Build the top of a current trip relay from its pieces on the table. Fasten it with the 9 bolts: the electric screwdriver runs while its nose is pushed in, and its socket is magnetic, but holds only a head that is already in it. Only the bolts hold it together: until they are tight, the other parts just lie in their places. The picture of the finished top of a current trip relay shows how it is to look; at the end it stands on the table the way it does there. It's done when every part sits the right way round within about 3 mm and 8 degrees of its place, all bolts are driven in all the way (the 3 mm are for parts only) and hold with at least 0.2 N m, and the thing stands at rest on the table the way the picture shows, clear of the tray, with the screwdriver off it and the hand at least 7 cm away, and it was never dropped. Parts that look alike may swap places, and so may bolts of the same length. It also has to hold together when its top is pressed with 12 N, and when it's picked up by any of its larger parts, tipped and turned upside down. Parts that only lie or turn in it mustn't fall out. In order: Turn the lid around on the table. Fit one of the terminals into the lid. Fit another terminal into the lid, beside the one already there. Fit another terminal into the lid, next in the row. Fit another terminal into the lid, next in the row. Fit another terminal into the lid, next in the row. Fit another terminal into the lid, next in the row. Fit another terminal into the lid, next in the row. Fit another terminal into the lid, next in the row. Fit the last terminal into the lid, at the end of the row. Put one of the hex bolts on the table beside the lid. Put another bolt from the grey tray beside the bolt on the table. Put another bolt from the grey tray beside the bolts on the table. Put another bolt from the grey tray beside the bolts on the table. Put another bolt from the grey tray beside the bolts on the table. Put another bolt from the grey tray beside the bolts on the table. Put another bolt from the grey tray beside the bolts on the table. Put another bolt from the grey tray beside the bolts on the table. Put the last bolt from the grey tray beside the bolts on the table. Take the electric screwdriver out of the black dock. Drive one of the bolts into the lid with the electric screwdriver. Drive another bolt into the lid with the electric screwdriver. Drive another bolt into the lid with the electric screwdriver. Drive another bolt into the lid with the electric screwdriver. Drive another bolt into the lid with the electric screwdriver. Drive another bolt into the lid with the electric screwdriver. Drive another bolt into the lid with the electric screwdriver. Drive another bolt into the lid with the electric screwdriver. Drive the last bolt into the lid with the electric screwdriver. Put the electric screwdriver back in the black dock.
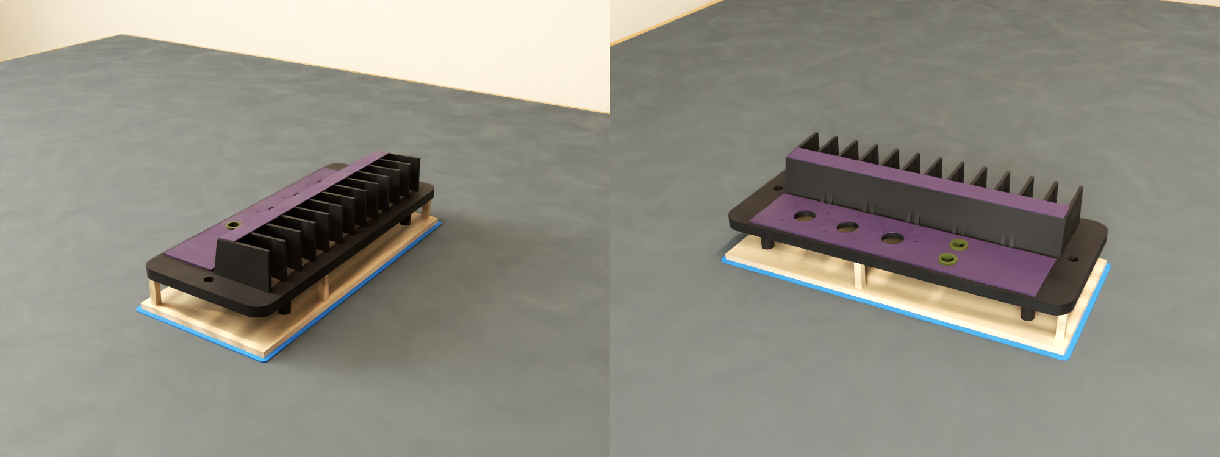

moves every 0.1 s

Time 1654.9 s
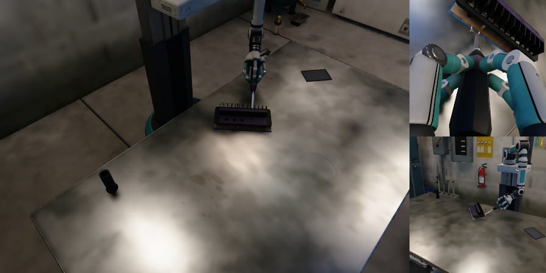C549 R561718533493555417407527525026t500479643i517494643m509517643r484517644l477491644e552582586

R498506500496500501500t497524483
R498505499496500500500t497524483
R498502498t497524483
R498499496t497524483
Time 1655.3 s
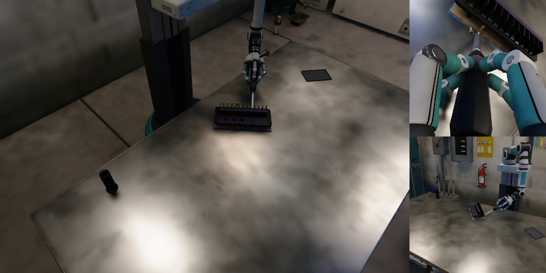C549 R561720533493551414407527524026t500479642i516494643m509517643r484517644l477491644e553586588

R498497495t497524484
R498497495t497524484r519466470l536515471
R499496495t497524483
R499496495t497524483
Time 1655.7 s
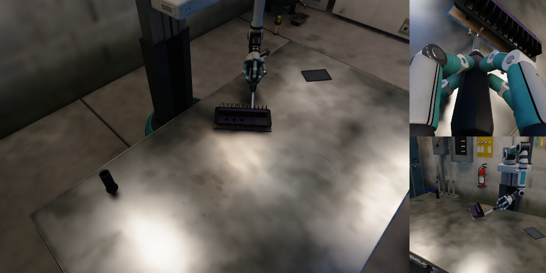C549 R561719532493552415407527524026t500479643i517494644m509517643r484517644l477491644e553585587

R499497495t497524483r518466471
R498497495t497524483r517467472l536515472
R498496496t497524483
R498496496t497524484m487473479r517467473
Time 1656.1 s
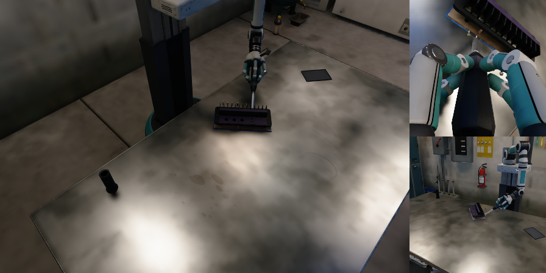C549 R561717532493552415407527524026t500478643i517494644m509517643r484517644l477491644e552584586

Rt497524484
Rt497524483
R498500499t497525483
R498501501t497525483
R499501504t497525483
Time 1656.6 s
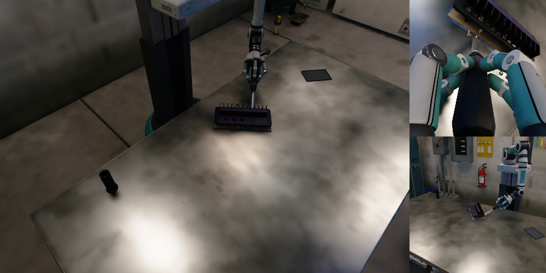C549 R561717532493552415407527524026t500478643i517494644m509517643r484517644l477491644e552583587

R500500506t497525483
R500497509501500500500t497524483r518466471
R500493511503500500500t497524483r519465469l537515470
R501493512503500500500t497524483
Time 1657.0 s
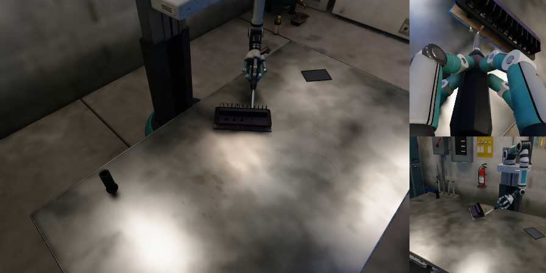C549 R561717535493554416407526525026t500478643i517494644m508517643r484517644l477491644e552582589

R500495510502500499500t497524484
R499497508t497524483
R499498505t497524483
R499499503t497524483
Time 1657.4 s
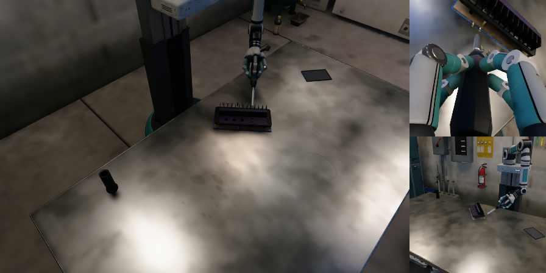C549 R562716539493555417407527525026t500478643i517494644m509517643r484517644l477491644e552580592

Rt497524483
Rt497524483
Rt497524483
Rt497524483
Rt497524483
Rt497524483
Rt497524484
Rt497524484
Rt497524484
Rt497524484
Rt497524484
Rt497524484
Rt497524484
Rt497524484
Rt497524484
Rt497524484
Rt497524484
Rt497524484
Rt497524484
Rt497524484
Rt497524484
Rt497524484
Rt497524484
Rt497524484
Rt497524484
Rt497524484
Rt497524484
Rt497524484
Rt497524484
Rt497524484
Rt497524484
Rt497524484
Rt497524484
Rt497524484
Rt497524484
Rt497524484
Rt497524484
Rt497524484
Rt497524484
Rt497524484
Rt497524484
Rt497524484
Rt497524484
R498498497t497524484
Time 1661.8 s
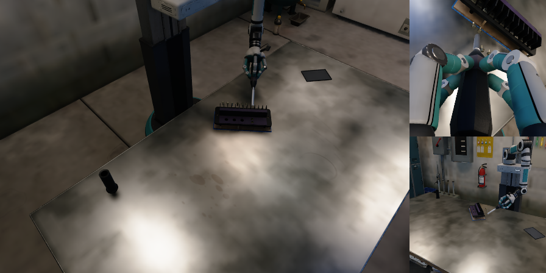C549 R562716539493555417407527525026t500478643i517494644m508517643r484517644l477491644e552580592

R498498493501500501500t497524484
R498498489t497524484
R498499487501501500500t497524484
R497499489t497524484
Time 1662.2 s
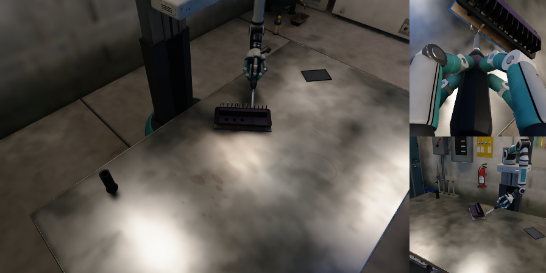C549 R561716534492557418407525526026t500478643i517494644m509517643r484517644l477491644e551580588

R497499492501500500500t497524484
R498499496t497524484
R498499497t497524484m487472478
Rt497524484
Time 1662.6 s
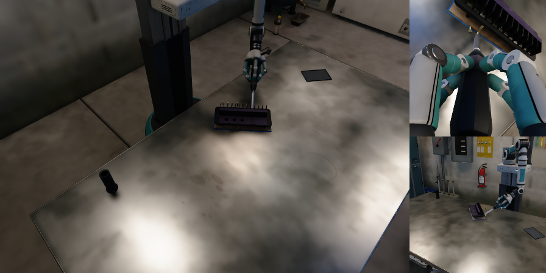C549 R561716532492557418407525526026t500478643i517494644m509517643r484517644l477491644e551579586

Rt497524484
Rt497524484
Rt497524484
Rt497524484
Rt497524484i471511476
Rt497524484
R500499499t497524484
Rt497524485
R499500498t497524485
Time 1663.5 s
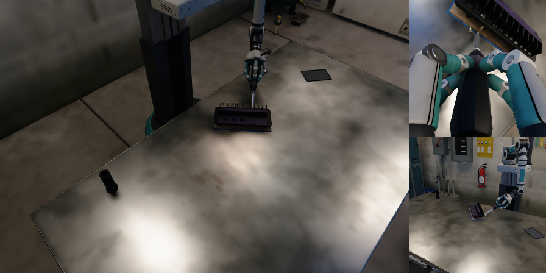C549 R561716532492557418407525526026t500478643i516494643m508517643r484517644l477491644e551580585

R499500498t497524485
R499500498t497524484l536515471
R498500498t497524484
R498500498t497524484
Rt497524484l537515470
Rt497524484
Rt497524484
Rt497524484l536515471
Rt497524484
Rt497524484i472511477
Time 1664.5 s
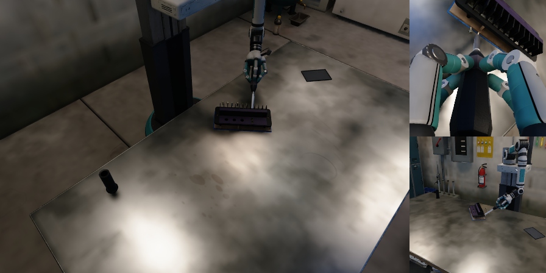C549 R561717532492557418407525526026t500478643i516494643m508517643r484517644l477491644e551580585

Rt497524484l537515470
Rt497524484
Rt497524484
Rt497524484
Rt497524484
Rt497524484
Rt497524484
Rt497524484
Rt497524484
Rt497524484
Rt497524484
Rt497524484
Rt497524484
Rt497524484
Rt497524484
Rt497524484
Rt497524484
Rt497524484
Rt497524484
Rt497524484
Rt497524484
Rt497524484
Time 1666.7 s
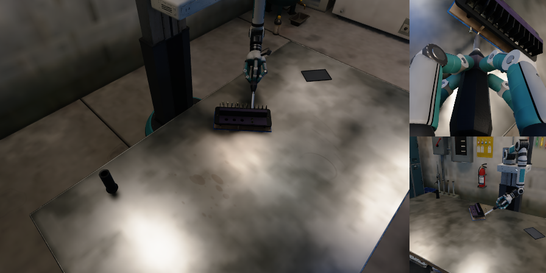C549 R561717532492557418407525526026t500478643i517494643m508517643r484517644l477491644e551580585

Rt497524484
Rt497524484
Rt497524484
Rt497524484
Rt497524484
Rt497524484
R498499499t497524484
R498500500499500500500t497524484
R498500501t497524484
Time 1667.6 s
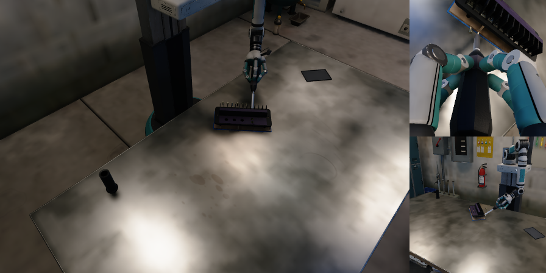C549 R561717532492557418407525526026t500478643i517494643m508517643r484517644l477491644e551580585

R498501501t497524484
Rt497524484
R499501500t497524484
Rt497524484
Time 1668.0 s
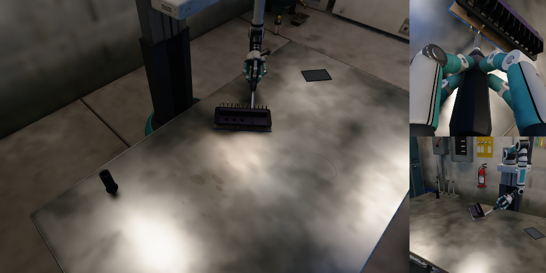C549 R561718533492557418407525526026t500478643i516494643m508517643r484517644l477491644e552581586

R499500499t497524484
R499499499500500499500t497524484m487473479
Rt497524484
Rt497524484
Rt497524484i472511478
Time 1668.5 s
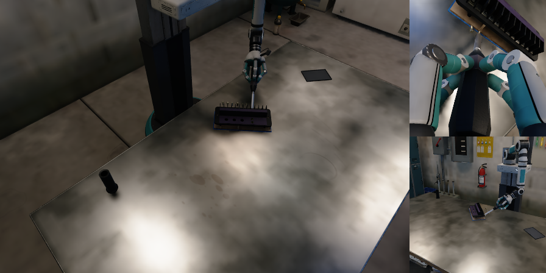C549 R561718533493557418407526526026t500478643i516495643m508517643r484517644l477491644e552581586

Rt497524484
Rt497524484l537516470
Rt497524484
Rt497524484
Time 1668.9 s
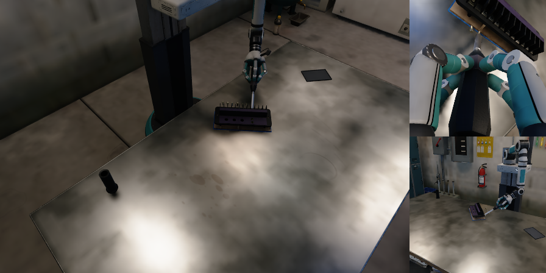C549 R561718533493557418407526526026t500478643i516495643m508517643r484517644l477491644e552581586

Rt497524484
Rt497524484
Rt497524484
Rt497524484
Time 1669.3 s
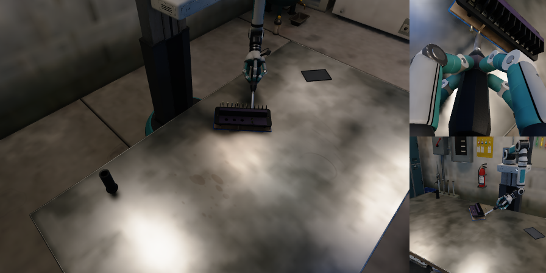C549 R561718533493557418407526526026t500478643i516495643m508517643r484517644l477491644e552581586

Rt497524484
Rt497524484
Rt497524484
Rt497524484
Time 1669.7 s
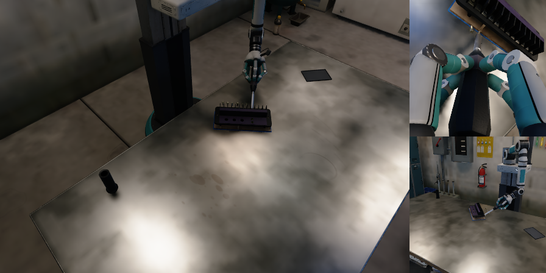C549 R561718533493557418407526526026t500478643i516495643m508517643r484517644l477491645e552581586

Rt497524484
Rt497524484
Rt497524484
Rt497524484
Rt497524484
Rt497524484
R499500499t497524484i472510478
R498501499498500500500t497524484l537516469
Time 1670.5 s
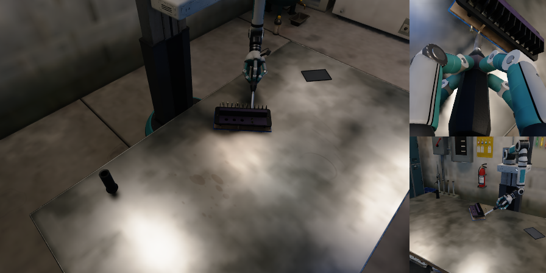C549 R561718533493557418407526526026t500478643i516495643m508517643r484517644l477491644e552581586

R498503499496500500500t497524484
R498505499496500501500t497524484m488472479l537516470
R499506499496500501500t497524484
R498504499497500500500t497524484
